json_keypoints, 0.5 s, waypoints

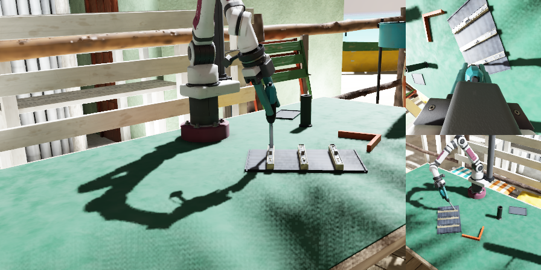R 370 -43 160, 4 41 -91, 21 -89 -40, 27. Camera 1165 -850 396, -78 56 -26, 60 80 -5
{"arm": {"points": [365.4, -92.2, 269.4, 365.1, -21.9, 169.3, 374.9, -63.8, 150.9]}}

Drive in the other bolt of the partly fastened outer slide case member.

{"arm": {"points": [363.9, -89.2, 269.3, 368.1, -32.1, 163.4, 372.6, -50.5, 155.6]}}
